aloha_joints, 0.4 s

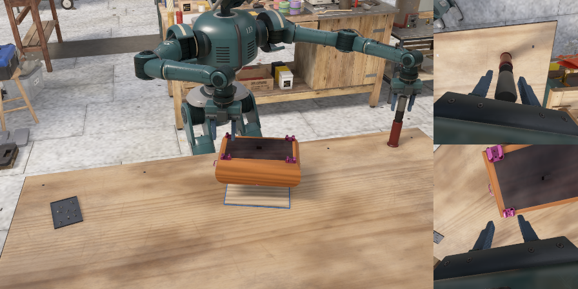R joints 101 42 -95 79 -83 93 -111, 541 -261 272, 0 0 -100, 54 84 0, 50. L joints 78 56 -73 46 80 -91 -43, 528 548 178, 0 0 -100, 53 84 0, 54. Torso joints 402. Base. Camera 1642 -782 994, -78 35 -53, 42 91 -3
[1.366, 0.973, -1.270, 0.809, 1.400, -1.587, -0.748, 0.49, 1.755, 0.738, -1.662, 1.380, -1.445, 1.631, -1.936, 0.46, 0.402, 0.000, 0.000, 0.000]

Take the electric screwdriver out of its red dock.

[1.339, 0.972, -1.266, 0.807, 1.401, -1.561, -0.749, 0.49, 1.754, 0.738, -1.663, 1.380, -1.445, 1.631, -1.937, 0.46, 0.402, 0.000, 0.000, 0.000]
